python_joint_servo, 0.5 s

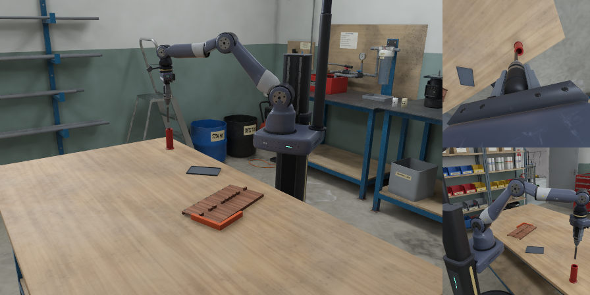R joints 80 53 40 0 87 -35, 160 -600 299, -1 1 -100, -71 -71 0, 35. Torso joints 536. Base. Camera 1857 619 660, -84 -44 -30, -47 88 0
arm.servo_j([1.404, 0.931, 0.697, -0.008, 1.518, -0.615])
arm.gripper.move(0.035)
torso.move(0.536)
base.move(0.000, 0.000, 0.000)

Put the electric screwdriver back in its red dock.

arm.servo_j([1.424, 0.965, 0.684, -0.009, 1.500, -0.564])
arm.gripper.move(0.001)
